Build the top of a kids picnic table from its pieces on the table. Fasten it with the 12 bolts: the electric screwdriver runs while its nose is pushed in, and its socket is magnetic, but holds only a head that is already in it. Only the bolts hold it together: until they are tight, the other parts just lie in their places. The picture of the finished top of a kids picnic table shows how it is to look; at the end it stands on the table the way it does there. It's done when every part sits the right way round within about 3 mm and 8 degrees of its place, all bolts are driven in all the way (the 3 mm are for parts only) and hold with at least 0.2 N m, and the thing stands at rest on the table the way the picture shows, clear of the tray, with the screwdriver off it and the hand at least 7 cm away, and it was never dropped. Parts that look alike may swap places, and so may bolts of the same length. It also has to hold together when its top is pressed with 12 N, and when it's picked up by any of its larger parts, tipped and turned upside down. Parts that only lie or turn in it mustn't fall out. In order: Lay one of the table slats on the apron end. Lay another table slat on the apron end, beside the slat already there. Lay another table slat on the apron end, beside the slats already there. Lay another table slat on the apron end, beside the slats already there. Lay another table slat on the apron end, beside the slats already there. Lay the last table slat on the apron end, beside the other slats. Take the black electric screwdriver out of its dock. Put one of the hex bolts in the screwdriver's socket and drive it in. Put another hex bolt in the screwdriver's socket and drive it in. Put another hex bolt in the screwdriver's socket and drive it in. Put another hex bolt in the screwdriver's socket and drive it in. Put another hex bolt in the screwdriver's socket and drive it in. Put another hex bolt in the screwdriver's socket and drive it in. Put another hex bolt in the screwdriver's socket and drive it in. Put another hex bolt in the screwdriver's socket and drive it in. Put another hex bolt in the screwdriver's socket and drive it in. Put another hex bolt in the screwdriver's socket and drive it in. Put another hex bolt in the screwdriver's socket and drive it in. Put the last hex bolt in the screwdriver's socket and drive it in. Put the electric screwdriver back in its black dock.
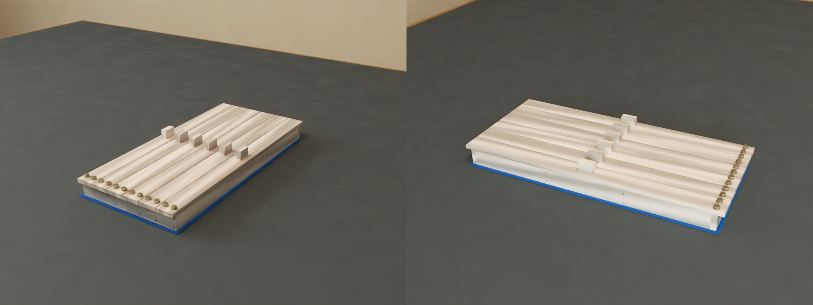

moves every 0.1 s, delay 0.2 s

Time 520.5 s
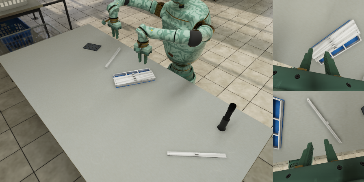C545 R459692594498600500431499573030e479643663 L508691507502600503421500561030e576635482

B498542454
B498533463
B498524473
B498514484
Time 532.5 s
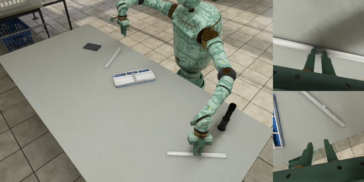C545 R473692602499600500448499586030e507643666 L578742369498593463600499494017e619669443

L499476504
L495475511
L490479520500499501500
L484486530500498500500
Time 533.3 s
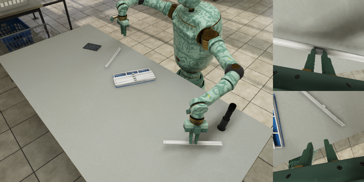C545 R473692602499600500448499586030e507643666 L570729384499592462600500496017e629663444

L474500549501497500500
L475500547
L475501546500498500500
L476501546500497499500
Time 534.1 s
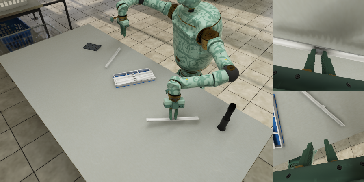C545 R473692602499600500448499586030e507643666 L550729421502592462600500503017e620665443

L476500548500497500500
L475500547500497500500
L474500546500498500500e459501507
L475500545500498500500
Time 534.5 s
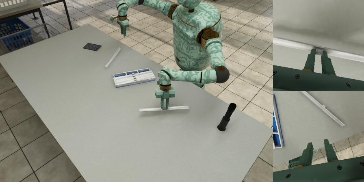C545 R473692602499600500448499586030e507643666 L539730444503592462600500508017e604667444

L477500544501497500500
L478500544501497500500
L478500545500498500500
L478500546500498500500
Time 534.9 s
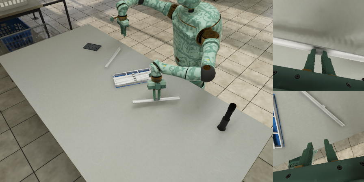C545 R473692602499600500448499586030e507643666 L530730461504592462599500511017e591667447

L477499546500498500500
L476498547500498500500
L475498549500497500500
L475498549
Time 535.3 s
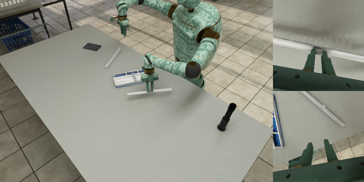C545 R473692602499600500448499586030e507643666 L519730483506592462599500515017e569666459

L475498548500498501500
L475498548501498501500
L475498548500497501500
L475498547
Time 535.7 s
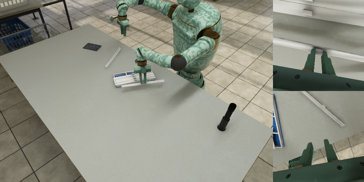C545 R473692602499600500448499586030e507643666 L509730501508592461598500518017e556665471

L475498546500498500500
L477499544501498501500
L479500543501498501500
L483504534500498501500
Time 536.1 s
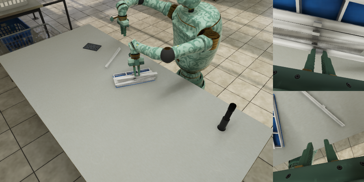C545 R473692602499600500448499586030e507643666 L499729521509592461598499522017e544665491

L488507524
L493511513
L497512505
L499509501
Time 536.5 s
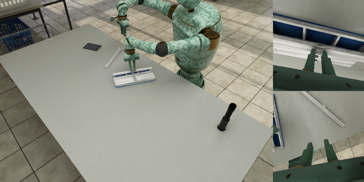C545 R473692602499600500448499586030e507643666 L491731537510592462597500525017e539668510

L500506500
hold
L501501500
hold
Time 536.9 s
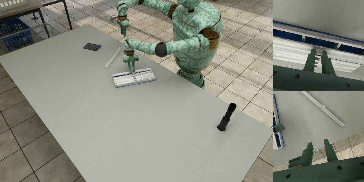C545 R473692602499600500448499586030e507643666 L490735538510592462597500525017e539670511

hold
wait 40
L501501500501499501500
L501503501502499501500
L501504500
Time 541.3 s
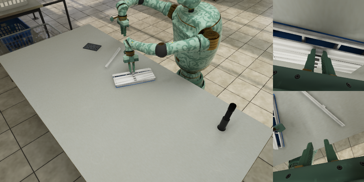C545 R473692602499600500448499586030e507643666 L490735538510592462597500525017e539670511

L501503500501500500500
L501502499
L501501499
L501501499
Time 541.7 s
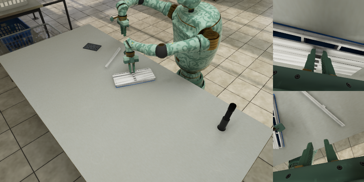C545 R473692602499600500448499586030e507643666 L491737538509593464597500526017e540671510

L500501499
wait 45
L501501499
L501500499
hold
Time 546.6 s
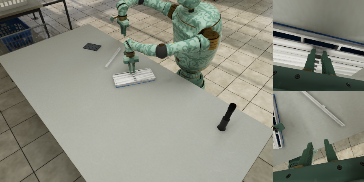C545 R473692602499600500448499586030e507643666 L491737537510593464597500526017e540671509

hold
L501500500
hold
hold
hold
L501500500
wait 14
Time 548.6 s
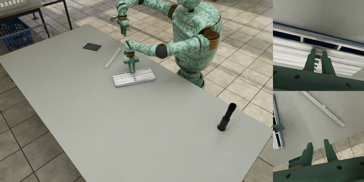C545 R473692602499600500448499586030e507643666 L491737537509593464597500526017e540671509

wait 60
L501500500500500500515
L501500500500500500513
hold
hold
L500498500
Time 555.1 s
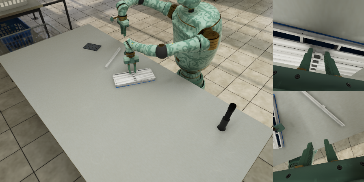C545 R473692602499600500448499586030e507643666 L491737537509593464597500526030e540671509

L500496500
L501491500
L501485500
L501477500502500500500
L500468501504500501500
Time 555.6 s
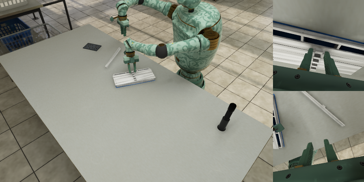C545 R473692602499600500448499586030e507643666 L491736537509593464597500526030e540670509

L499462502506500502500
L499459502507500502500
L500457502509500502500
L500456502509500502500
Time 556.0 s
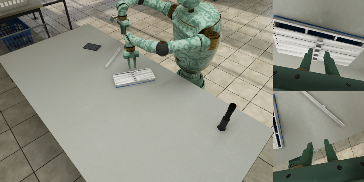C545 R473692602499600500448499586030e507643666 L491723538508595469597500526030e540663504

L500455502510500502500
L502452502510500502500
L502453501510500503500
L501460502509499502500
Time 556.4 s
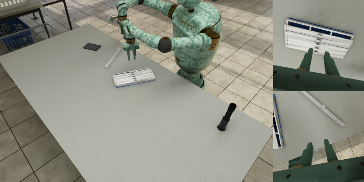C545 R473692602499600500448499586030e507643666 L490705539504598482597500525030e542653498

L500470502507500501500
L499479501504500501500
L499488500502500501500
hold
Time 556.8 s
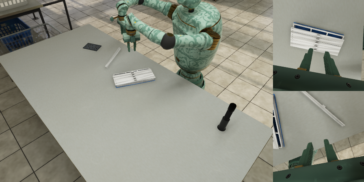C545 R473692602499600500448499586030e507643666 L491687539501600496597500525030e545644494

hold
hold
hold
hold
B501498504
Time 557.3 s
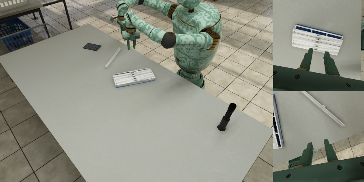C545 R473692602499600500448499586030e507643666 L490685539500600497597500526030e545643493

B503491515
B505480531
B508471546
B511464558
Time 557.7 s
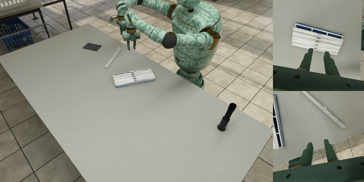C545 R470692599498600500444499583030e501643664 L490685536500600497595500530030e547643494

B513459566
B514457570
B514457570
B513461564
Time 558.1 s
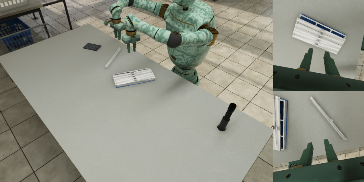C545 R461692587499600500432499573030e484643657 L491685528501600497589500545030e552643495

B511466555
B508474541
B504483526
hold
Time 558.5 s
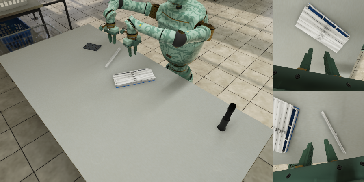C545 R453692570499600500419499559030e460643641 L493685518502600497579500561030e561643497

hold
hold
hold
hold
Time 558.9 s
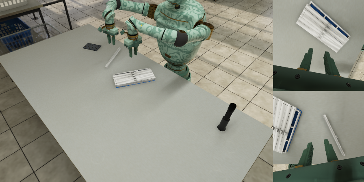C545 R452692569499600500418499557030e458643640 L494685518502600497578500563030e562643498

L501499501
hold
hold
hold
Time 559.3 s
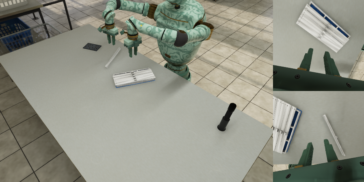C545 R452692569499600500418499558030e458643640 L493685518502600497578500562030e562643498

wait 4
R500500501500501500504
R500504504500504500500
R498510509500510500500
R495519517500518500500
R492526523500525500500
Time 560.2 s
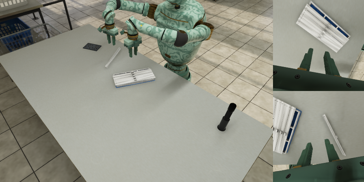C545 R452693569499600500420499560034e458643641 L493685518502600497578500562030e562643498

R492532528500531500500
R491534531500534500500
R491537533500536500500
R491538533500536501500
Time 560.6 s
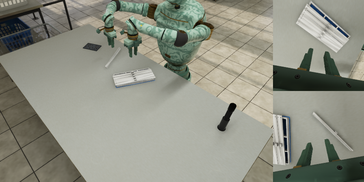C545 R449704578499600500445499583034e457650650 L493685518502600497578500562030e562643498

R491539533500537501500
R491539531500536500500
R492536526500531500500
R494531519500522500500
